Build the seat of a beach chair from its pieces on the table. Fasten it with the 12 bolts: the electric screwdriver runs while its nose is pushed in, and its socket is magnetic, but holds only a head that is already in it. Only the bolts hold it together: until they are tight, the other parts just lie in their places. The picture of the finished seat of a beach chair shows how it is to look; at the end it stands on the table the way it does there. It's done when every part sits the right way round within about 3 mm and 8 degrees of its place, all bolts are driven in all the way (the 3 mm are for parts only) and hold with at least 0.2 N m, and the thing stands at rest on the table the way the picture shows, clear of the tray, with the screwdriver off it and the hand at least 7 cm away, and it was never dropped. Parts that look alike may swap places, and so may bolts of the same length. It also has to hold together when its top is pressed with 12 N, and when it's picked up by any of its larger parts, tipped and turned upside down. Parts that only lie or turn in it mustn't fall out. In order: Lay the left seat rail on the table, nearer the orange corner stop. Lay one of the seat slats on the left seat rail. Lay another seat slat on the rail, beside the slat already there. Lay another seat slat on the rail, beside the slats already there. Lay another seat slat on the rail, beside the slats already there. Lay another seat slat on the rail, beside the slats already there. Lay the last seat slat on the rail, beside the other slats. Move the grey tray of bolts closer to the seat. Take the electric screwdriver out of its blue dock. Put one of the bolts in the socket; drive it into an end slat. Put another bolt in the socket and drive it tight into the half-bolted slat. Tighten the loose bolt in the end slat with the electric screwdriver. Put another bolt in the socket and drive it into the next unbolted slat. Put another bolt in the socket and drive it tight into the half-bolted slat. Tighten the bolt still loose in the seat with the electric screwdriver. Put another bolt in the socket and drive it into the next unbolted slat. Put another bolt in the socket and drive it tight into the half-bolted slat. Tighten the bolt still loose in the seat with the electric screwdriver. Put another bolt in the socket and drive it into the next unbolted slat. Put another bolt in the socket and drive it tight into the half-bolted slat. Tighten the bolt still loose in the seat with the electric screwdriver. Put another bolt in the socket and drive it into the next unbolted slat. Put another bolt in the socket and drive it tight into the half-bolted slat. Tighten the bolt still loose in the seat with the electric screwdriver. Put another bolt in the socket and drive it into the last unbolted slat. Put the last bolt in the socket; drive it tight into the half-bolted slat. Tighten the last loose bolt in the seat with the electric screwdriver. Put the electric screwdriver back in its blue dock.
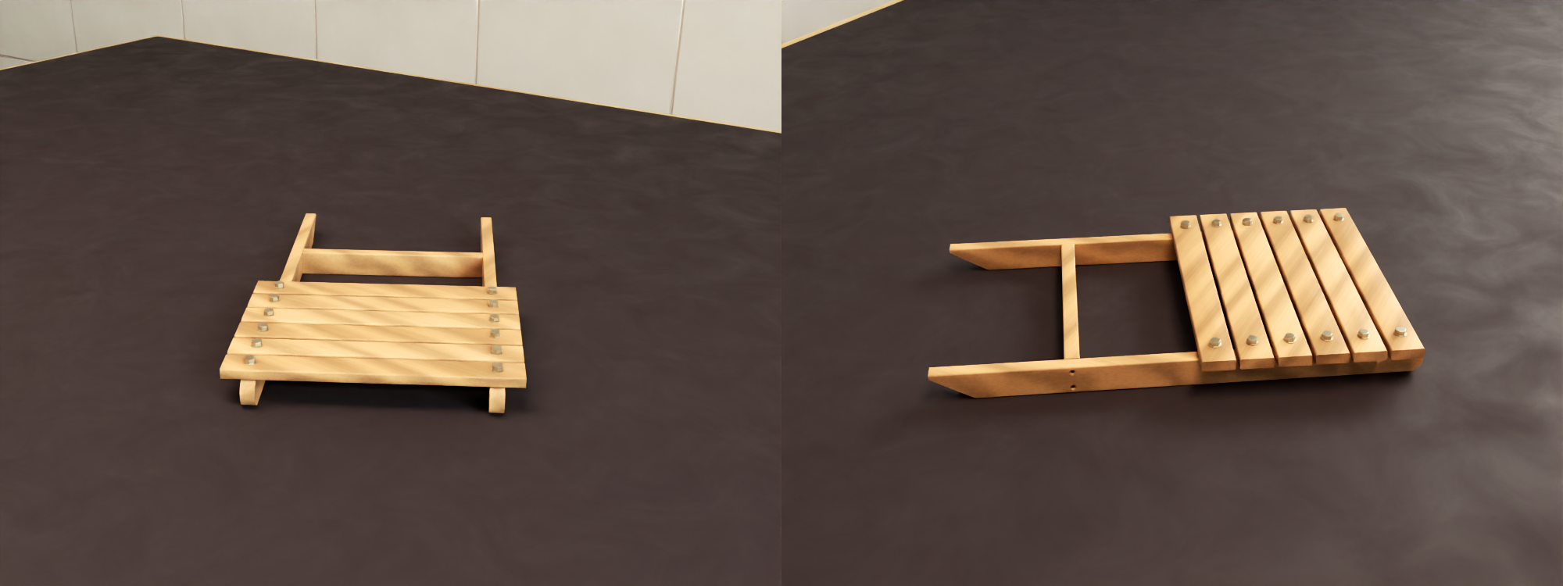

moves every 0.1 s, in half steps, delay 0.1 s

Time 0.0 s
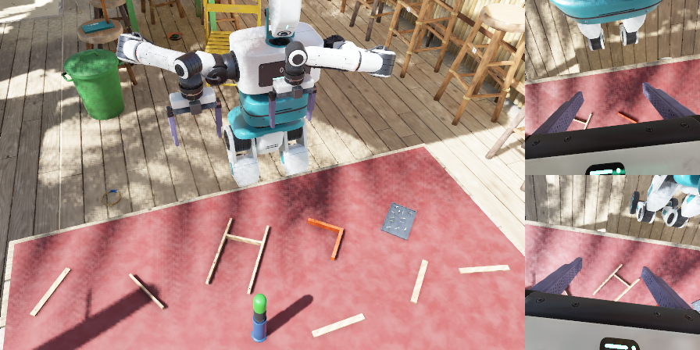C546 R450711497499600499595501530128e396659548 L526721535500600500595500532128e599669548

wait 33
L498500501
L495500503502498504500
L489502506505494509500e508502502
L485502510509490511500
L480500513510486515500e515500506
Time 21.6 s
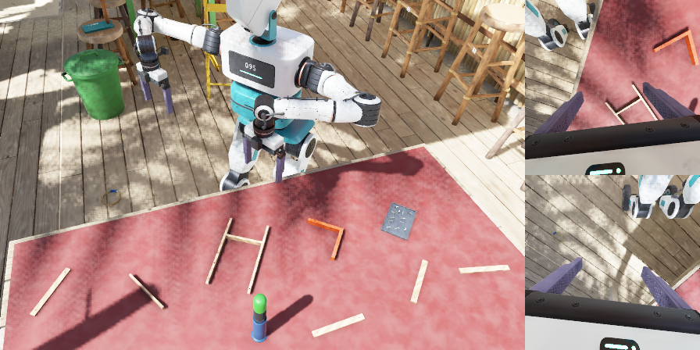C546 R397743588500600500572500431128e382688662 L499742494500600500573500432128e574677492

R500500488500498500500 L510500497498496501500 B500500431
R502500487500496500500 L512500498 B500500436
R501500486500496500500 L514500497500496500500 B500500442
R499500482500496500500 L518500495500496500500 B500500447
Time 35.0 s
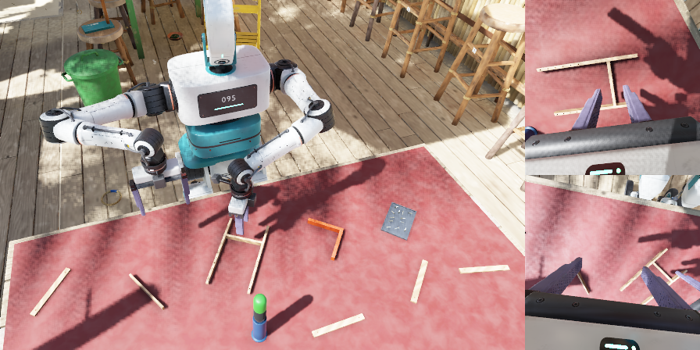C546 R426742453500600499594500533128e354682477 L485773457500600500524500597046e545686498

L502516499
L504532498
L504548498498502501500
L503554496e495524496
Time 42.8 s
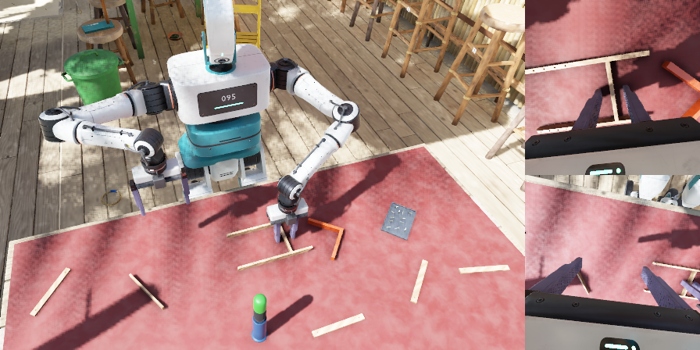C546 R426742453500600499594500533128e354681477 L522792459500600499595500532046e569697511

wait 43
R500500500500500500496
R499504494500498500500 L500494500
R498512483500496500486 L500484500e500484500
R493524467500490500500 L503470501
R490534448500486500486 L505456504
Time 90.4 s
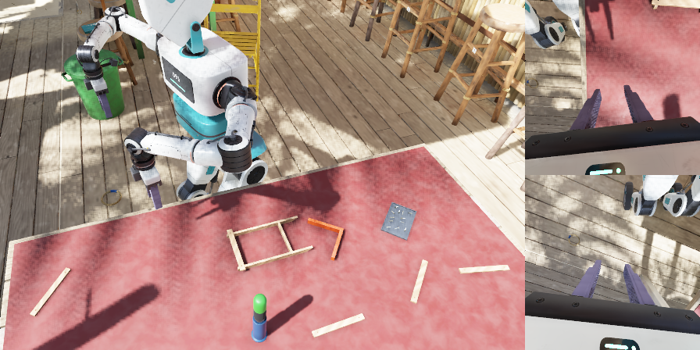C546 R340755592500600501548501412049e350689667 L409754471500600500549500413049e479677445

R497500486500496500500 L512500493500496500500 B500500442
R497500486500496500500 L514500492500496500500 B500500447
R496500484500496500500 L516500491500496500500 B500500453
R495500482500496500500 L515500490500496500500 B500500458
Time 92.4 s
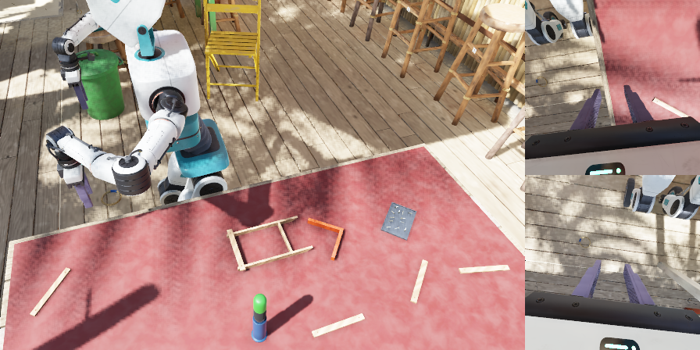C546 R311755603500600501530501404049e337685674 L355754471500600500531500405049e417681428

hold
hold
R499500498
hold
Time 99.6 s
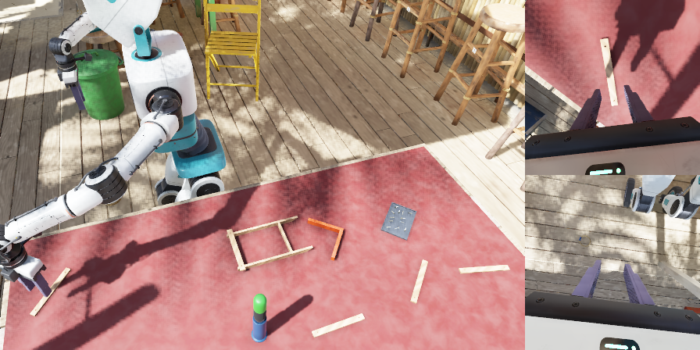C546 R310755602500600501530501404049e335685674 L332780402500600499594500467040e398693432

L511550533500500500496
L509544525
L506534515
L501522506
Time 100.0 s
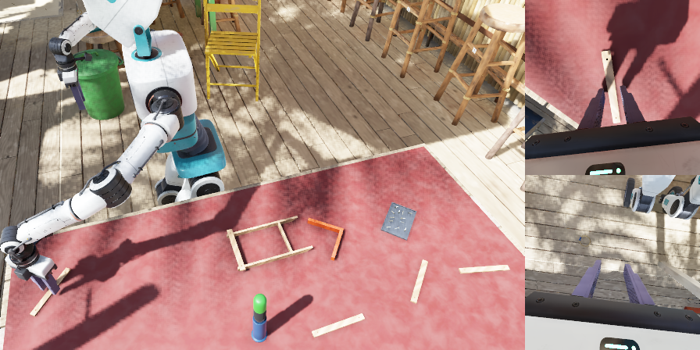C546 R310755602500600501530501404049e335685674 L334791408500600499595500468033e400696431

L499512503
hold
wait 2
L499500498
hold
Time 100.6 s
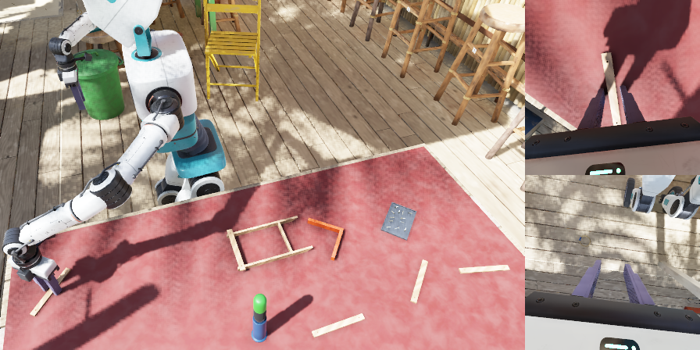C546 R310755602500600501530501404049e335685674 L334793409500600499595500468033e400697431

hold
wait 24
L500498500
hold
hold
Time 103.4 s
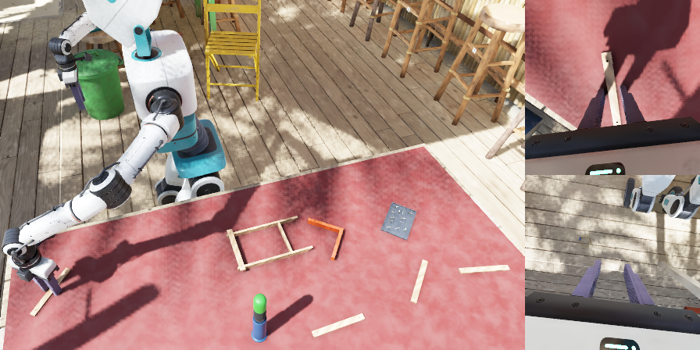C546 R310755602500600501530501404049e335685674 L334793409500600499595500468033e400697431

L499500503
hold
L500500500
L499500498500500500466
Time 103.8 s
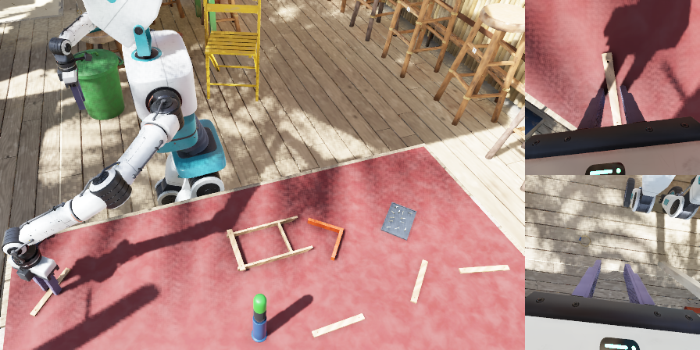C546 R310755602500600501530501404049e335685674 L334793409500600499595500468033e400697431

hold
hold
hold
hold
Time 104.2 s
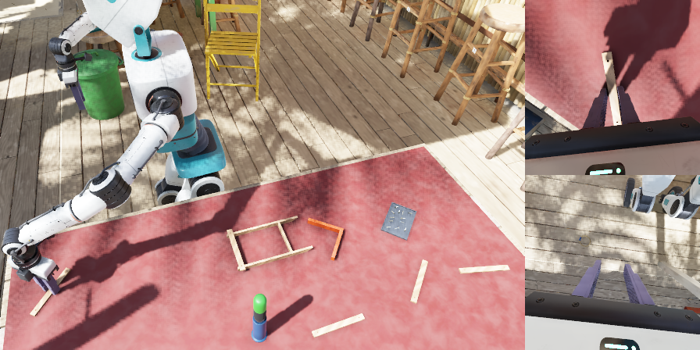C546 R310755602500600501530501404049e335685674 L334793409500600499595500468018e400697431

hold
L501498502
L500492500
L502482499
L501466502e507478496
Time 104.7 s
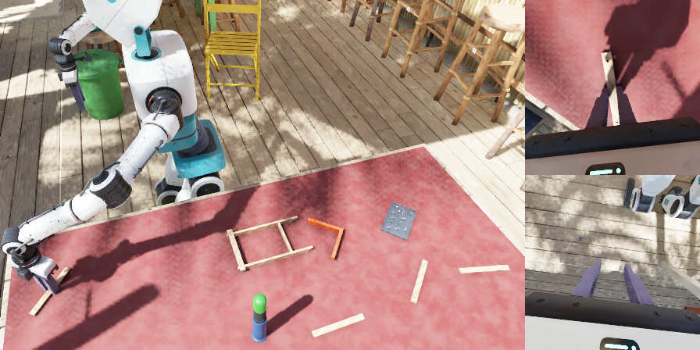C546 R310755602500600501530501404049e335685674 L334791409500600499595500468017e400697431

L501454506500502500500
L505450522500508500500
L512452539502516499500
L520456557502526499500
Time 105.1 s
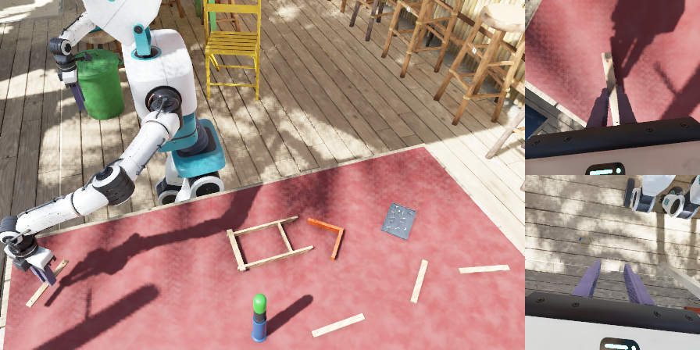C546 R310755602500600501530501404049e335684674 L335782413499600499593500463017e404692430

L525460571501532497500
L527462579502534499500
L527464581502534499500
L528466580502536499500
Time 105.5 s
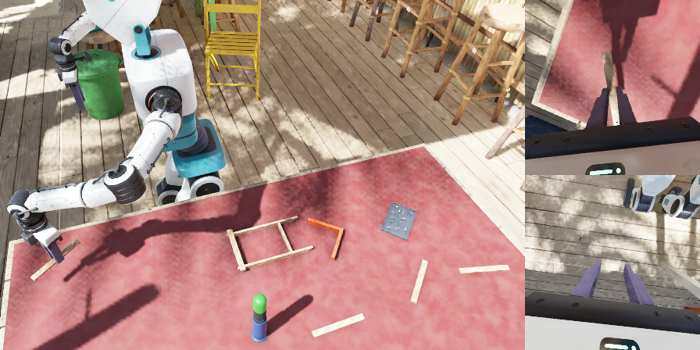C546 R310755602500600501530501404049e335684674 L340772428499600499582500442017e412688428

L528466580501536497500e518484499
L527464583502534499500
L527464583502534499500
L528466580501536497500
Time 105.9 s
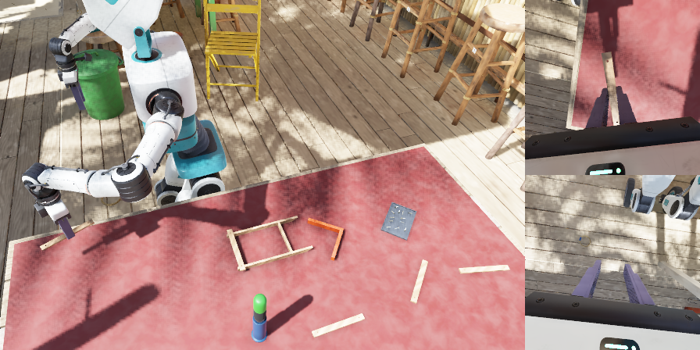C546 R310755602500600501530501404049e335686674 L346765447499600499563500423017e417685427

L528466580501536497500
L526468577502534499500
L523470572502530499500
L518476554502524499500
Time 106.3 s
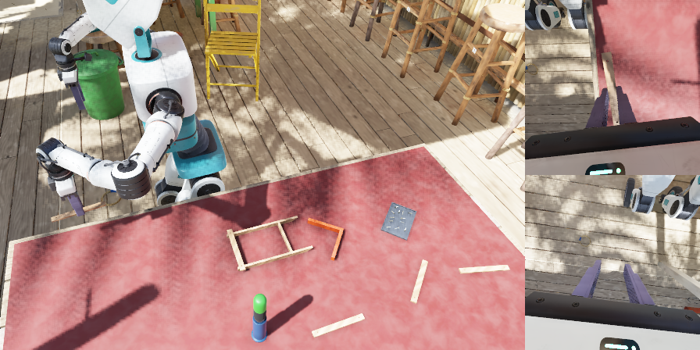C546 R310755602500600501530501404049e335685674 L351757464499600499541500409017e417683427

L512484534502516499500e490486503
L505492518
hold
L500502500
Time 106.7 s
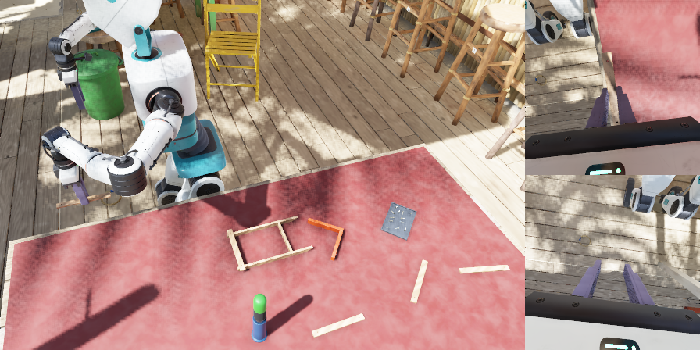C546 R310755602500600501530501404049e335685674 L354754471499600500531500405017e415681428

L500500500500500500500
hold
L500500500
B499500500
B491500500
B477500500
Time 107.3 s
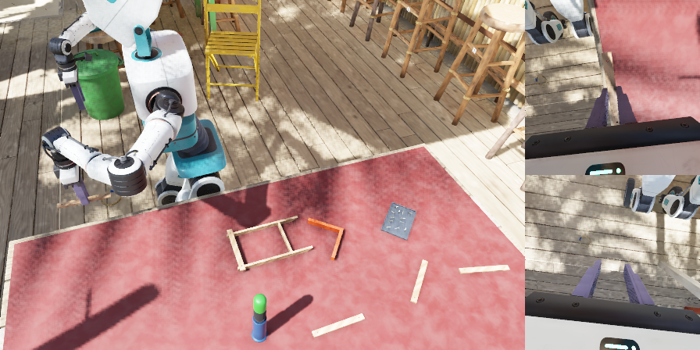C546 R310755602500600501530501405049e335685674 L354754471500600500531500405017e415681428

B462500500
B451500500
B446500500
B447500500
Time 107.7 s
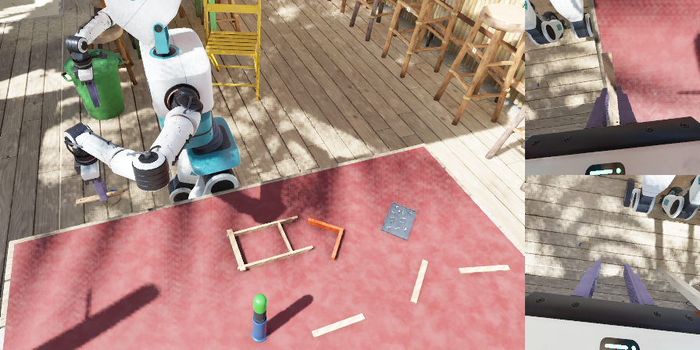C546 R327755608500600501530501405049e349685678 L371754476500600500531500405017e430681432

B453500500
B464500500
B479500501
R496502497 L498502496
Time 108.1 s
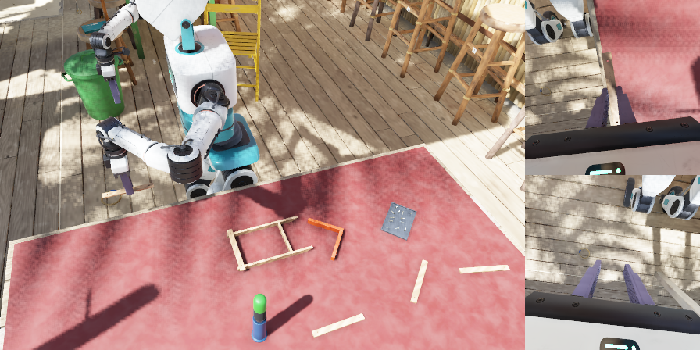C546 R346755614499600501530501405049e369685685 L389754482499600500531500405017e450681439

R495502496 L500502496 B501500505
R495502491500498500500 L504502495499498498500 B502500511
R496500484500496500500 L514500492500496500500 B501500518
R494498481500494500500 L518500488500494500500 B500500525
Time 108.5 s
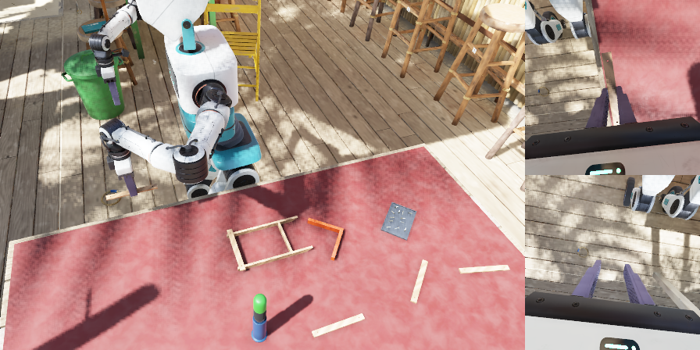C546 R344755610499600501533501406049e368685683 L392754480500600500535500406017e454681439

R492500477500494500500 L520500487500494500500 B499500532
R494500476500494500500 L521500488500494500500 B499500538
R496500477500494500500 L521500488500494500500 B500500543
R497500479500494500500 L519500489500496500500 B500500549
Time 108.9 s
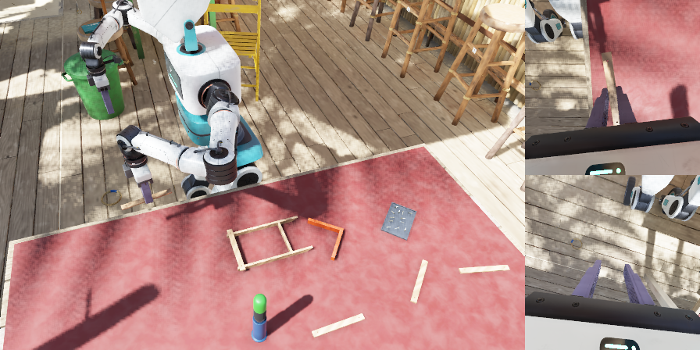C546 R340755593499600501547501412049e355684670 L408754472499600500548500412017e473683440

R497500479500496500500 L518500492500496500500 B500500554
R498498480500496500500 L519498494500494500500 B500500559
R499498482500494500500 L518500495 B500500564
R501500481 L518500495499496498500 B500500568
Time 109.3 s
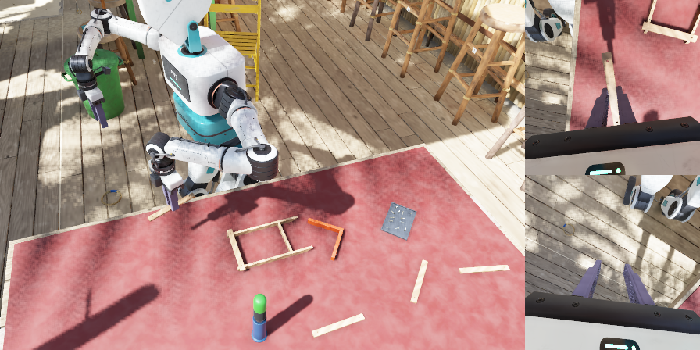C546 R339755568500600501564501423049e339683647 L431754464499600500566500425017e501684445

R502500483498496501500 L518500495499496498500 B500500572
R504500486498496501500 L514500497500496500500 B500500575
R503500489500496500500 L512500500 B500500577
R503500489 L510500501500498500500 B500500580
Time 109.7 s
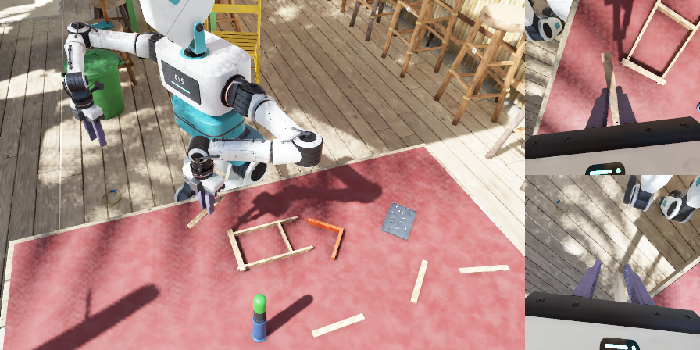C546 R346755539499600501582501442049e326683616 L460754461500600499582500443017e532686461

R502500492500498500500 L510500501500496500500 B500500582
R503500494 L510500501 B500500582
R503500496 B500500582
R501500497 L503500501 B500500583
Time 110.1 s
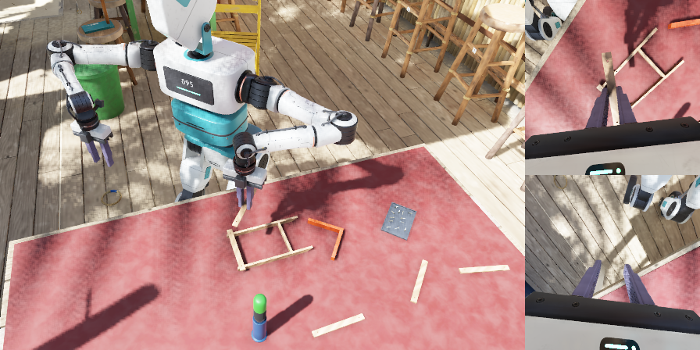C546 R359755511499600501594501466049e321683581 L491754467499600499595500468017e560687485

R501500497 B500500583
B500500581
R499500503 L497500499 B500500579
R496500505 L495500498 B500500577
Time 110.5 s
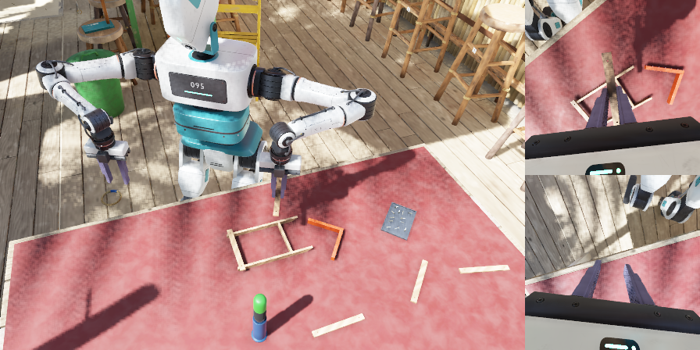C546 R379755489499600501600501491049e325683546 L518754479500600499600500492017e580687515

R494500506 L494500497502502499500 B500500575
R493500504498502501500 L494500494 B500500572
R491500505 L493500495500502500500 B500500568
R490500508500504500500 L492500493500504500500 B500500564
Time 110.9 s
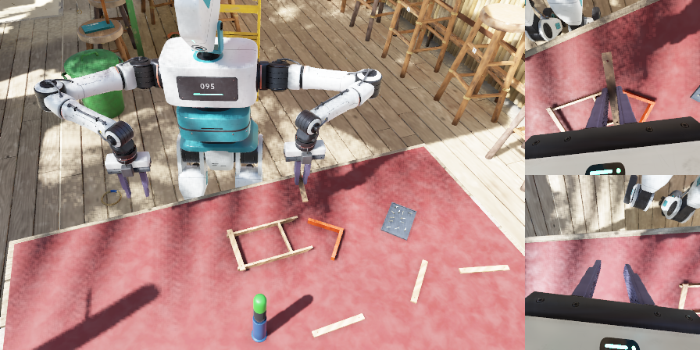C546 R400755475499600500599501513049e334683518 L537754495500600500599500514017e590686544

R488500507 L490500490500504500500 B500500559
R485500506500504500500 L489500488500504500500 B500500554
R483500507500504500500 L488500486500504500500 B500500549
R482500508500504500500 L487498484500504500500 B500500543
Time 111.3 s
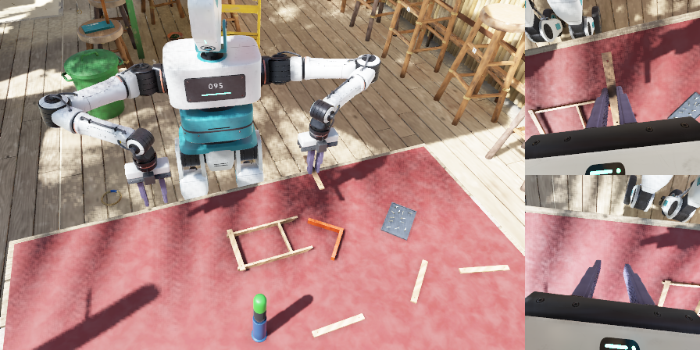C546 R416755467499600500596501527049e345684498 L548754508500600500596500529017e594685566

R482500508500506500500 L489498483500504500500 B500500537
R482500508500506500500 L489500483500506500500 B500500531
R479500507500506500500 L488500482500506500500 B500500525
R478500505500506500500 L488500482500506500500 B500500518
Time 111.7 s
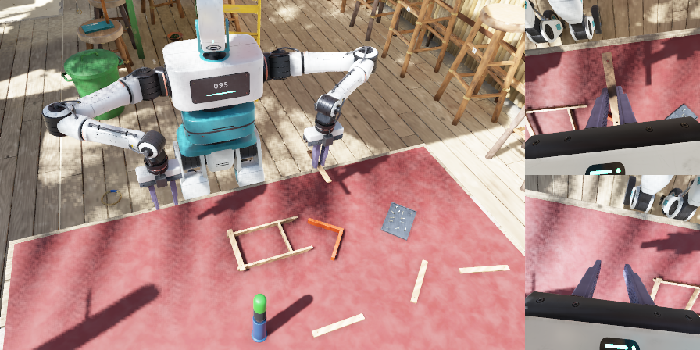C546 R423755465499600500594501534049e351684489 L553754515500600500594500535017e594684577

R476500506500506500500 L485500481500506500500 B500500511
R477500508500504500500 L485500481500506500500
R479500507500504500500 L488500482e496486477 B508500501
R482500505500504500500 L490500485498504501500 B522500500
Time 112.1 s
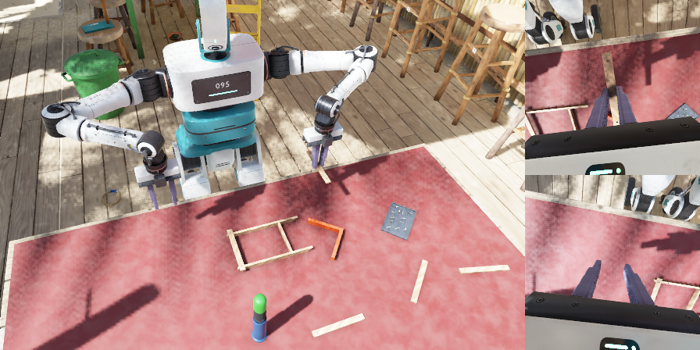C546 R421755465499600499595501533049e350685488 L552754513500600500594500534017e593682576

R491504500 L495502487 B533500500
R496504497503502501500 L497504490 B533500500
L499500498 B523500500
L500496504499500498500
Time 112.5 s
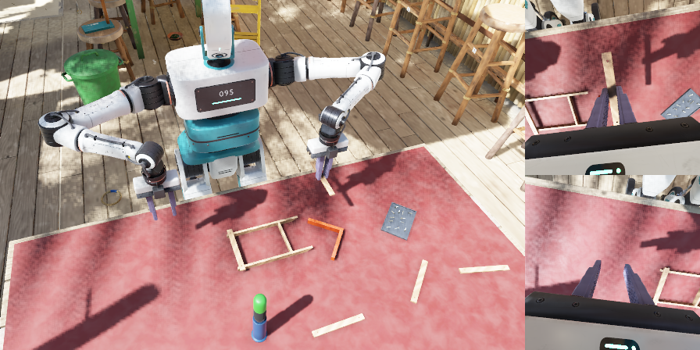C546 R424755453499600500595501531049e352685479 L555755498499600500595501532017e597681562

hold
L499498503
hold
hold
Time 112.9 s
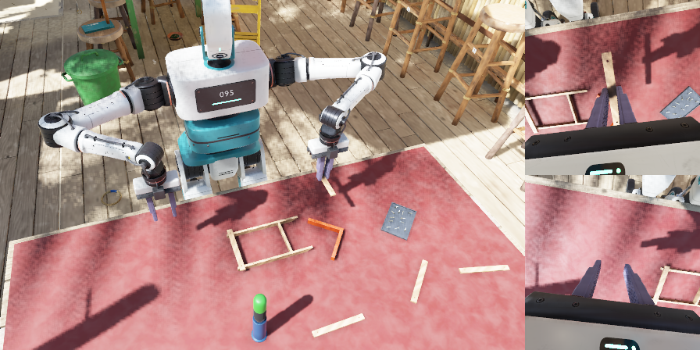C546 R424755453499600500595501531049e352685477 L555754498500600499595500532017e597681560

hold
hold
hold
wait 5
R504500500501500497500 L495498498499500503500
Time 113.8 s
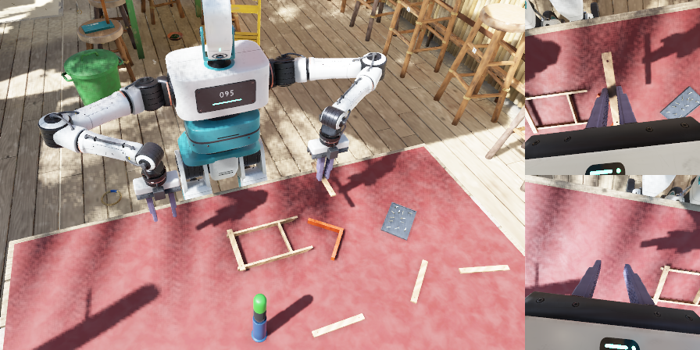C546 R424755453499600500595501531049e352685477 L555754498500600499595500532017e597681560

R518496499503500489500 L484496491497500511500
R538494498508500477500 L464494481492500523500
R563490498511500462500 L440488467487500539500
R583484498516500450503 L421482457485500552500
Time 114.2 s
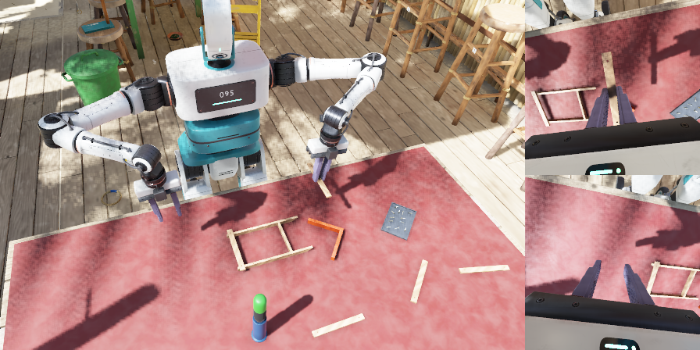C546 R430754453511599504594488531049e352686478 L549753495488599495594513532017e597682561

R595478498518500442500 L409478452482500558500
R598474496518500438500 L406474449479500562500
R600470495518500438500 L406472449480500563500e502522504
R600468495520500437494e506526494 L408470450480500563500
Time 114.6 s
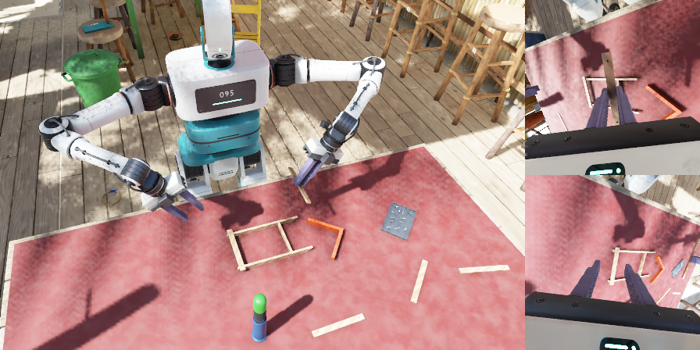C546 R450749453551584518580446526052e350690479 L530748484447583482579556527017e598686563

R600466495519502435500 L408468450479500562500
R597466494519502435493 L409466452479500562500
R595466494520500437500 L412466452480500563500
R592466493519500439500e538586481 L417464452479498562500
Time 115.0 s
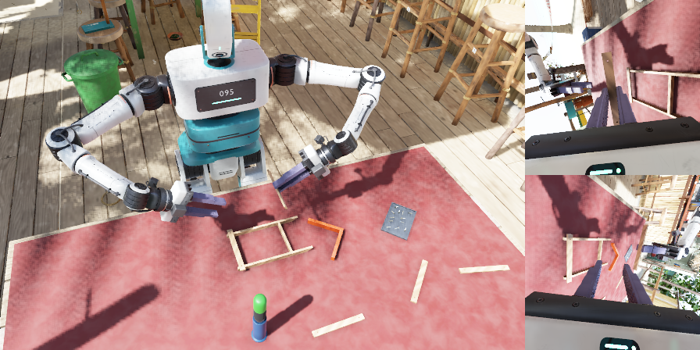C546 R472741452583547529545412514045e353698477 L511741473416547473545588515017e598693559

R583468493517502443500e545602491 L425466455480498559500e476608470
R568472495514502451500e546600500 L437470464484498550500e466612475
R545478495510502465500 L457478476488498536500
R526488497508502477503e527554508 L473488485492498523500
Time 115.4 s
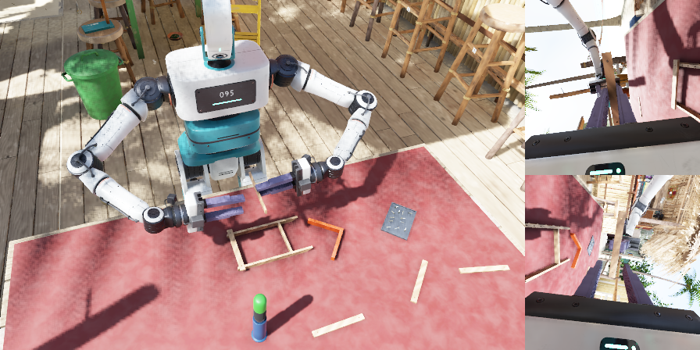C546 R488735451594508532508400502045e363718474 L496735464405507468507600503017e593714552

R512494498503502489500 L487494493497500511500
hold
hold
R499500503500500500496
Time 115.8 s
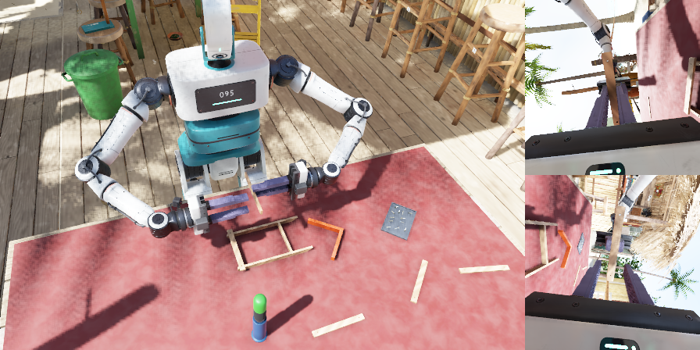C546 R491733450595501531501400499048e367725475 L494734463405500468499600500017e590721550

hold
R500500500
R500500500500500500506
hold
